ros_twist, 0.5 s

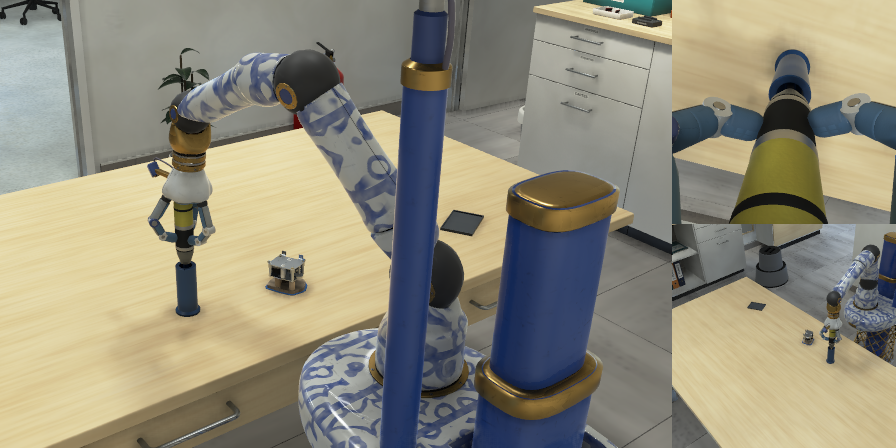R 545 151 155, 4 8 -100, -25 -97 -8, 29, tips 0 -23 132, 23 12 132, -16 9 132. Base. Camera -744 821 884, 70 -56 -43, -61 -79 3

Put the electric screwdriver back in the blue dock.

twist: {linear: {x: 0.001, y: -0.001, z: -0.027}, angular: {x: 0.00, y: 0.00, z: 0.00}}
gripper: {position: 0.014}
thumb: {thumb_x: 0.000, thumb_y: 0.000, thumb_z: 0.000}
index: {index_x: 0.000, index_y: 0.000, index_z: 0.000}
middle: {middle_x: 0.000, middle_y: 0.000, middle_z: 0.000}
cmd_vel: {linear: {x: 0.000, y: 0.000}, angular: {z: 0.000}}
